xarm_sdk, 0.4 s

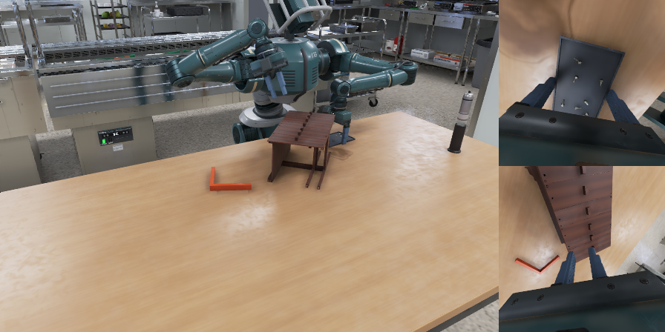R 388 -267 273, 42 14 -89, 62 67 40, 26. L 278 80 13, 0 -1 -100, -100 -10 0, 96. Base. Camera 1421 -913 621, -79 41 -45, 46 89 0
right.set_servo_cartesian([387.9, -267.0, 273.3, 155.8, 11.1, 132.1])
right.set_gripper_position(197)
left.set_servo_cartesian([278.4, 79.9, 12.7, 179.9, -0.5, -84.5])
left.set_gripper_position(740)
base.move(0.0, 0.0, 0.0)

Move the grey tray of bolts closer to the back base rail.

right.set_servo_cartesian([387.7, -266.8, 273.6, 155.7, 11.1, 132.1])
left.set_servo_cartesian([278.7, 79.5, 11.6, 180.3, -0.8, -84.5])
left.set_gripper_position(848)
base.move(0.0, 0.2, 0.0)
